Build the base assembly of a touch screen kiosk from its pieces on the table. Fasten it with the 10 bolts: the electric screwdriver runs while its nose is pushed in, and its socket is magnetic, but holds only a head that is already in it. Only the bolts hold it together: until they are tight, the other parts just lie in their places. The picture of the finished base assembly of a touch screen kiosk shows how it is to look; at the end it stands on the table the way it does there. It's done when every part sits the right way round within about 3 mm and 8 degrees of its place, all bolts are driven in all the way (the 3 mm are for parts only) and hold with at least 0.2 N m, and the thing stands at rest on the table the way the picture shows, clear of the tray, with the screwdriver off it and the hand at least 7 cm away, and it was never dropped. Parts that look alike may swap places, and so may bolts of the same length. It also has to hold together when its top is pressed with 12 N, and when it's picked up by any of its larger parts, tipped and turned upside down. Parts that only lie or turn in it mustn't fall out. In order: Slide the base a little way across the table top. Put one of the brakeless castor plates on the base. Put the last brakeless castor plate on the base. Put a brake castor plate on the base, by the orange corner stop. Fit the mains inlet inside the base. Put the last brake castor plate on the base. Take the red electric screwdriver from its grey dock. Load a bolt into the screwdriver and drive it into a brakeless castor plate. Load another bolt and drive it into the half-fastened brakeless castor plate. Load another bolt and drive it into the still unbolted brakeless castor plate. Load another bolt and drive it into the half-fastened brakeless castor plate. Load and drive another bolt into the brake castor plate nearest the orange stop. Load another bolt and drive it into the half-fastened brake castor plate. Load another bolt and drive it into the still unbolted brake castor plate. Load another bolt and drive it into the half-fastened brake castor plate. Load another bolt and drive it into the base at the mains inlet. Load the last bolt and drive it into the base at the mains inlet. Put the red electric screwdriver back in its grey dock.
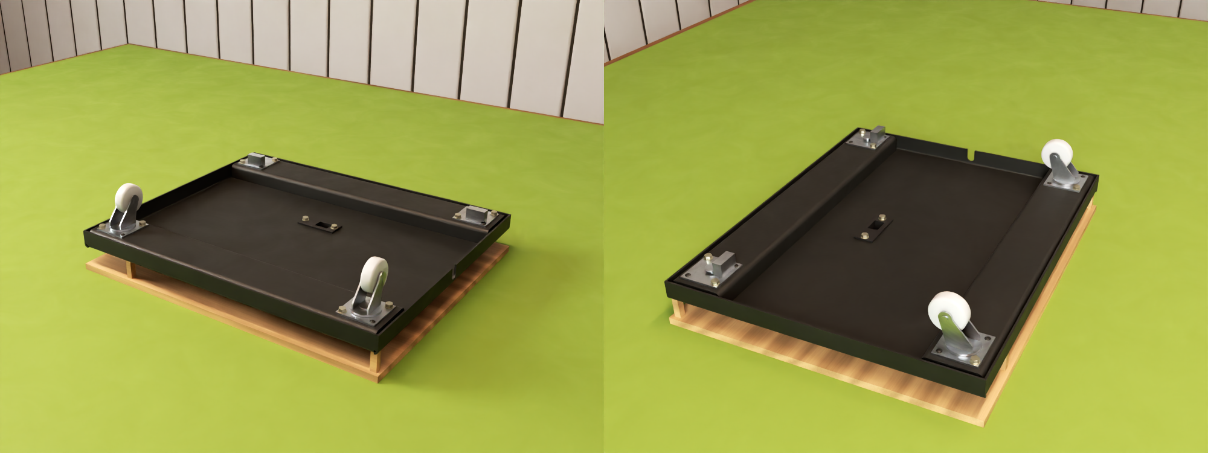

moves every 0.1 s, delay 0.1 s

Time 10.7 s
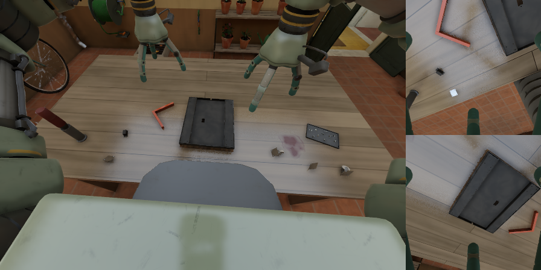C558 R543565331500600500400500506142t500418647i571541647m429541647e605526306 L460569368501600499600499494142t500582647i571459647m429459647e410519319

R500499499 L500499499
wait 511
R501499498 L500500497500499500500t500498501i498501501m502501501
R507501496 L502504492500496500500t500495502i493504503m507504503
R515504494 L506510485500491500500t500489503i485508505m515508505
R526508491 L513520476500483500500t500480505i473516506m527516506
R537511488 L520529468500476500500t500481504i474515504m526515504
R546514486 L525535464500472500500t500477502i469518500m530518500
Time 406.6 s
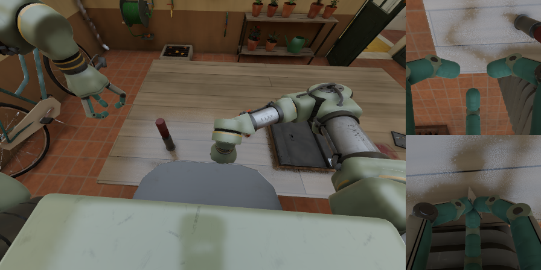C558 R520635301499600497581499441001t500491645i508505645m493503645e583566319 L420585330501600500591499541035t500525633i521487632m478487632e368526282

R558504514484497536500
R558506514485498536500
R557508515486498536500
R550512514489499533500
R540516511491499527500
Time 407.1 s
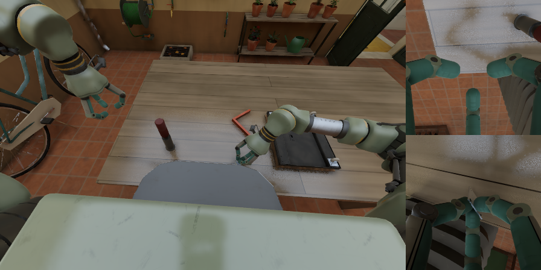C558 R542637306453584473577525441001t500491645i508505645m493503645e625571287 L419585330501600500591499541035t500525633i521487632m478487632e367526282

R525518507494500519500
R513518503
R504514500
R500509499i495498497m503500498
Rt500501500i498499499m502500500
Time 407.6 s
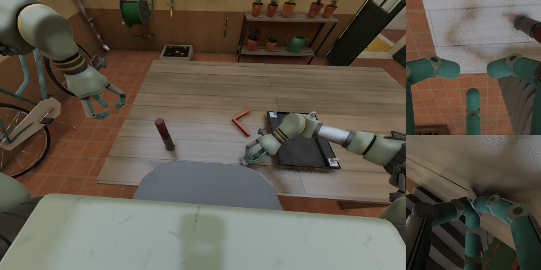C558 R550644309436570468570536439001t500491645i508505645m493503645e629576278 L419585330501600500591499541035t500525633i521487632m478487632e367526282

Rt500499500i501500500m499500500
Rt500498500i502501500m498501500
Rt500498500
Rt500498500
Ri501501500m499501500
R502498500t500498500i501501500m498501500
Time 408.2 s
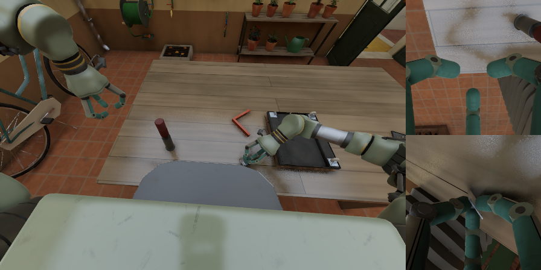C558 R550645309436570468571536439006t500489645i510506645m491504644e629576278 L420585330501600500591499541035t500525633i521487632m478487632e367526282

R504497501t500499500
R507496502m499501500
R509496504
R511496505t500499500i501500500
R513496506t500498501i502501501m498501502
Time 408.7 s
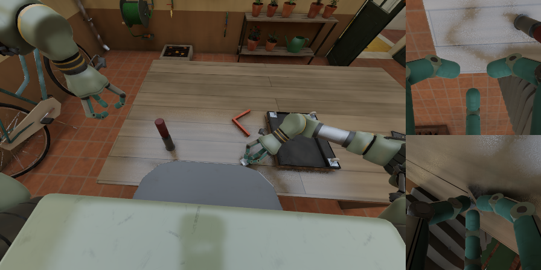C558 R552644310436570468571536439009t500487645i511507645m490505644e629576278 L420585330501600500591499541035t500525633i521487632m478487632e367526282

R513491505m498502502
R513485505t500498501m498502502
R510482503i501501501m498502501
R508482501
R504487500t500499500
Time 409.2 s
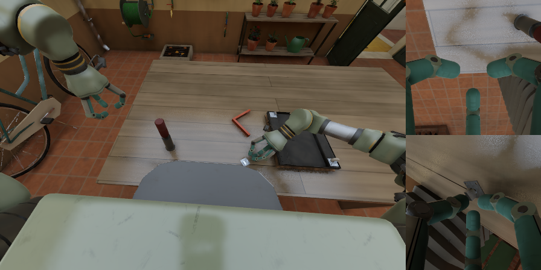C558 R557640312436570468571536439014t500485646i513508646m487507646e631572277 L419585330501600500591499541035t500525633i521487632m478487632e367526282

Ri501500500
hold
R500498499
hold
hold
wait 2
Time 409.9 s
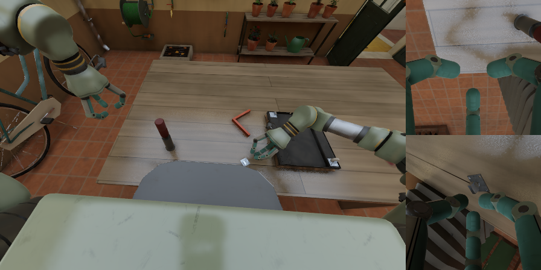C558 R558637313436570468571536439016t500484646i514508647m486508647e631571276 L419585330501600500591499541035t500525633i521487632m478487632e367526282

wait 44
R500499499501499500500t500499500
R498499498503497499500
R496498497507494497500t500498500i502501500m498501500
R493496495514489494500
R490494494520483491500t500497500i503502500m497502500
R487493492524478489500
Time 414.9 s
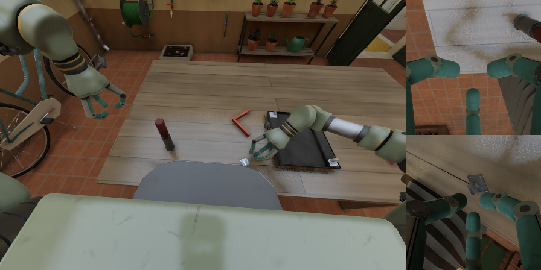C558 R557637312442575470577539449019t500482646i515509647m485509647e631570277 L419585330501600500591499541035t500525633i521487632m478487632e367526282

R485493491526474487500t500497500i503502500m497502500
R484495490525472485500
R483497490524471484500t500497500i503502500m497502500
R483500490522470483500i502501500m498501500
R483502491520469483500
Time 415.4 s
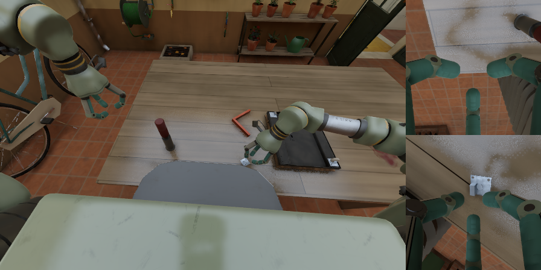C558 R551637309471594484595530500028t500478646i519511647m481511647e628565285 L420585330501600500591499541035t500525633i521487632m478487632e367526282

R484505491518469482500
R485508491515470482500e463491545
R487509493512476484500
R491507495508482488500
R495504497505490493500
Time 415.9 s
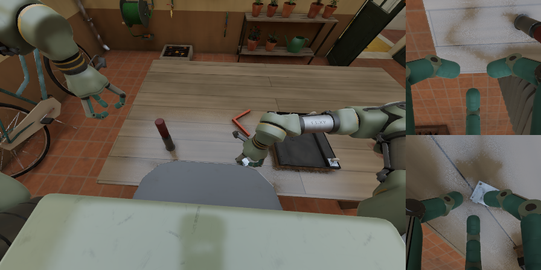C558 R546640306496600498592505539029t500477646i520511647m481511647e617563298 L420585330501600500591499541035t500525633i521487632m478487632e368526282

R498502497502495497500
R500500498
hold
hold
hold
hold
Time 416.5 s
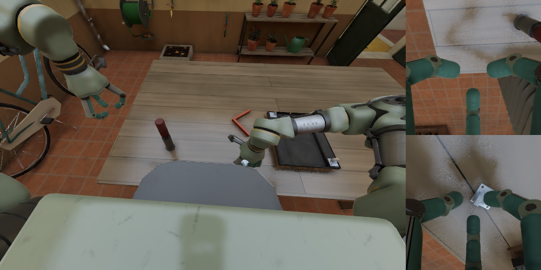C558 R545641306500600500589500545029t500477646i520511647m481511647e612562303 L420585330501600500591499541035t500525633i521487632m478487632e367526282

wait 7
R500501499
R500505499
R499511498
R499515498
R500516497500499500500
R501512498
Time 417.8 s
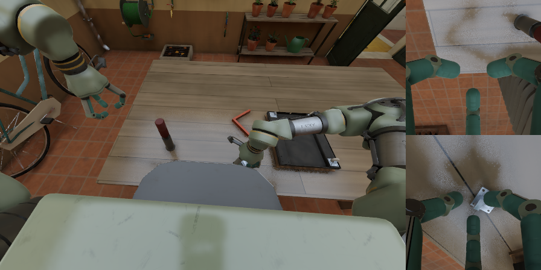C558 R545644306500600500589500545029t500477646i520511647m481511647e612566303 L420585330501600500591499541035t500525633i521487632m478487632e367526282

R501507499
R501503499500500500500
hold
R500500499
Rt500501500i498499500m502499499
Rt500504499i495497498m506496498
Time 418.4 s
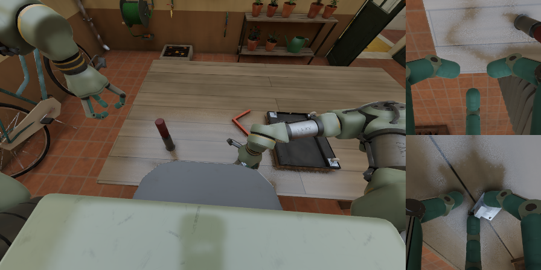C558 R545647306500600500589500545029t500477646i519511646m481511647e611567303 L420585330501600500591499541035t500525633i521487632m478487632e368526282

Ri495497498
Ri495497498m505497498
hold
Rt500502500m504499499
Rm504499499
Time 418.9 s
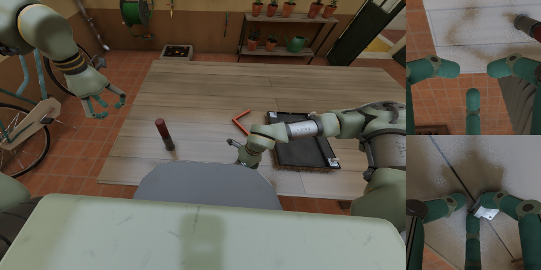C558 R545647306500600500589500545020t500481645i516508645m484508645e611567303 L420585330501600500591499541035t500525633i521487632m478487632e367526282

hold
Rm503499499
hold
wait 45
R500500500
R501501500
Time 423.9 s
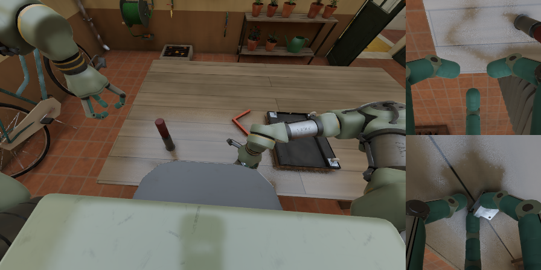C558 R545647306500600500589500545019t500483645i516508645m485508645e611567303 L420585330501600500591499541035t500525633i521487632m478487632e367526282

hold
Ri497499499
R500499499
R500498499
R501494499
R501490499
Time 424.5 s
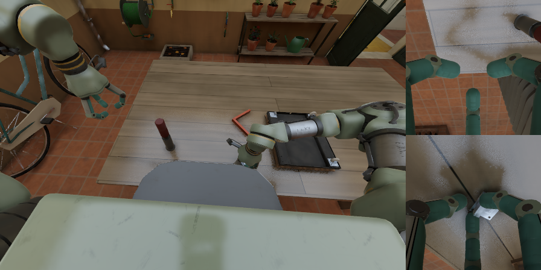C558 R545647306500600500589500545018t500483645i516508645m485507645e611567303 L420585330501600500591499541035t500525633i521487632m478487632e367526282

R501483499
R500478499
R500477500
R500480499
R501487499
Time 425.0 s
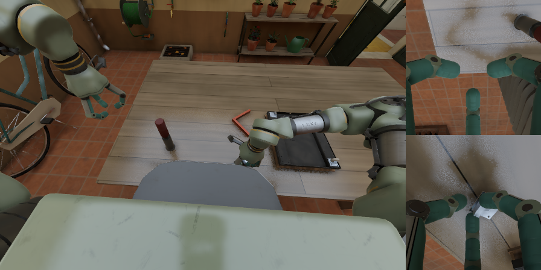C558 R545640306500600500589500545018t500483645i516508645m485507645e612562303 L420585330501600500591499541035t500525633i521487632m478487632e367526282

hold
hold
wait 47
R501498499500501500500
R503498499500505500500
R506497499500512500500
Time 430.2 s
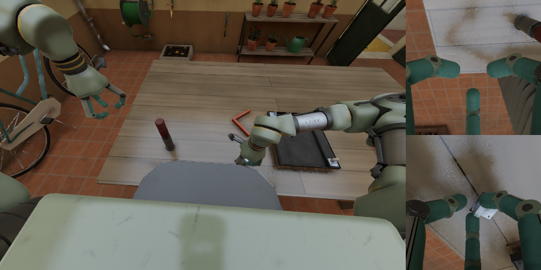C558 R545638306500600500589500545018t500483645i516508645m485507645e612561303 L420585330501600500591499541035t500525633i521487632m478487632e367526282

R512496499500524500500
R517494499500535501500
R522493499500544501500
R523493500499548501500
R525494501499550500500
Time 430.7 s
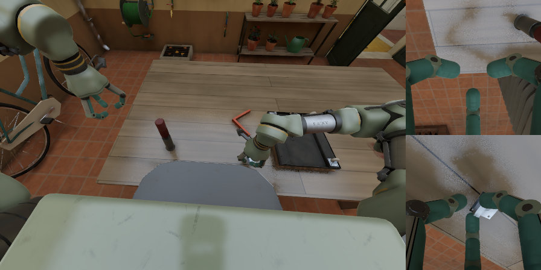C558 R550637306499600500599501512018t500483645i516508645m485507645e618562298 L420585330501600500591499541035t500525633i521487632m478487632e368526282

R525494502499550500500
R525494502499550500500
R525493502499550500500
R525493501499550500500
R526493501499550500500
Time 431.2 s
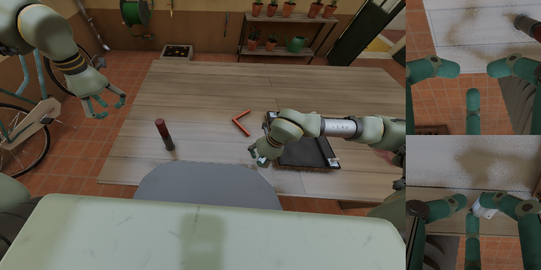C558 R560634307498600499582501443018t500483645i516508645m485507645e627565287 L420585330501600500591499541035t500525633i521487632m478487632e367526282

R525493501499550500500
R524493501499550500500
R523492501499550500500
R523492500498550500500
R524493501498550500500
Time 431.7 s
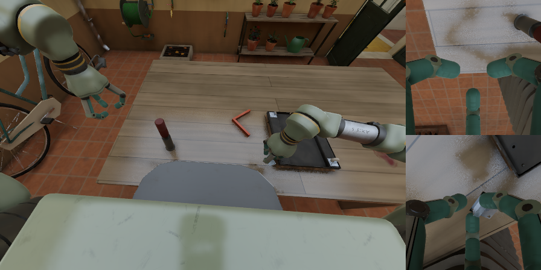C558 R569632308497600499525500403018t500483645i516508645m485507645e633566276 L420585330501600500591499541035t500525633i521487632m478487632e367526282

R524494501498551500500
R524495501498551500500
R524495500498550500500
R525496499498550500500e508495481
R525496499498550500500
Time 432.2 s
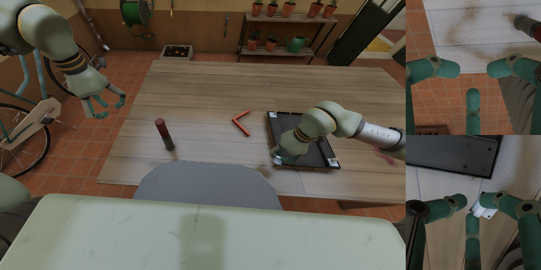C558 R579630308496600498454497411018t500483645i516508645m485507645e637565267 L419585330501600500591499541035t500525633i521487632m478487632e367526282

R525496500498550500500
R525496500497550500500
R525497501497549500500
R524499501497547500500
R519504501498539499500
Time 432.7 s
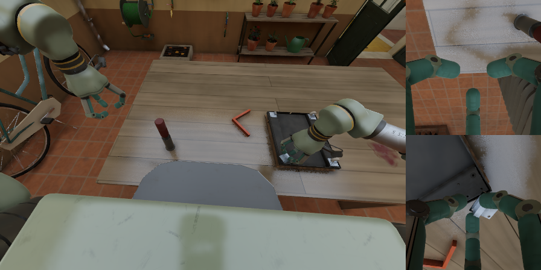C558 R589628309494600498407494463018t500483645i516508645m485507645e641563259 L419585330501600500591499541035t500525633i521487632m478487632e367526282

R513508500498530499500
R507511499499518500500
R503510499
R501507499
hold
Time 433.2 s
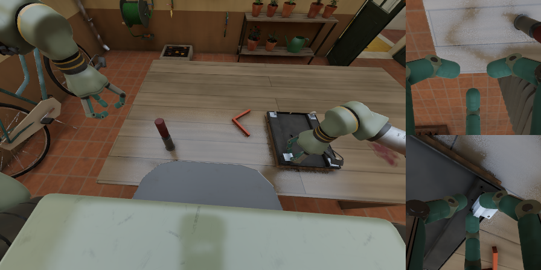C558 R595632310494600498400494503018t500483645i516508645m485507645e641564256 L419585330501600500591499541035t500525633i521487632m478487632e367526282

hold
hold
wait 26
R500500499
R500503499
R499507499501500501500
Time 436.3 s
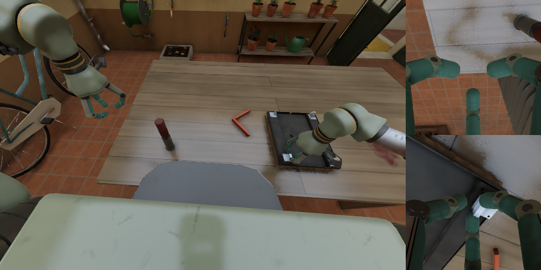C558 R595633310494600498400494504018t500483645i516508645m485507645e641564256 L419585330501600500591499541035t500525633i521487632m478487632e367526282

R499509499
R499509499501501501500
R500507499
R500505500
R499502500
